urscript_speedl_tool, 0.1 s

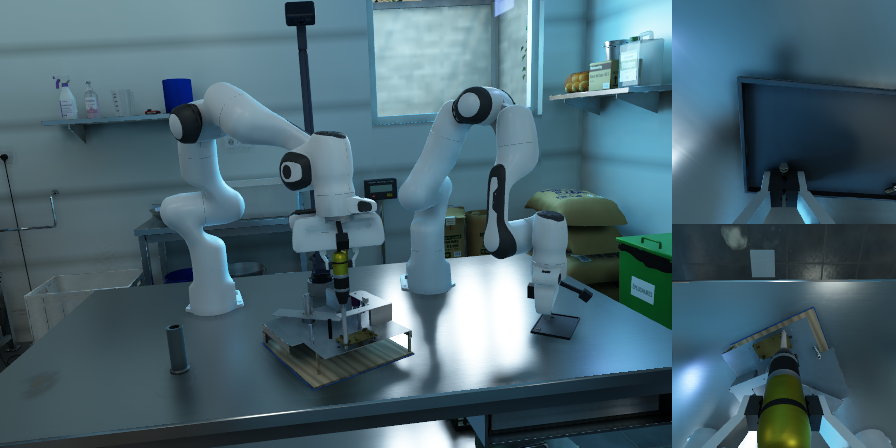R -10 303 1050, 1 100 -4, -100 1 -10, 35. L 555 557 1295, 0 100 0, -50 0 -87, 3. Camera 572, -1 20 98, 100 6 0

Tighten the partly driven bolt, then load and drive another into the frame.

speedl(in_tool([0.000, -0.001, 0.012, 0.00, 0.00, 0.00]), a=5) # right
rq_move(177) # right
speedl(in_tool([0.000, 0.000, 0.000, 0.00, 0.00, 0.00]), a=5) # left
rq_move(238) # left
